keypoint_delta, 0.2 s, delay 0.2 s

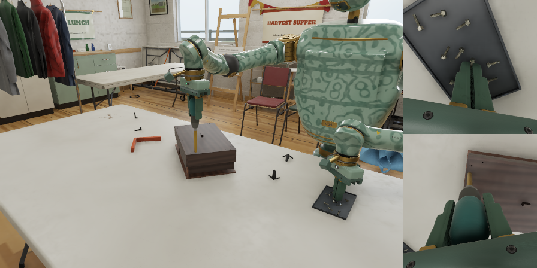R -24 270 878, 0 100 0, -55 0 83, 34. L 428 500 724, 0 100 0, -19 0 98, 2. Base. Camera 515, 0 36 93, 100 1 0

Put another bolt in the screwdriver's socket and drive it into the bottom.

R500506500494499508505499491 L500501500500501495499501504 B500500500
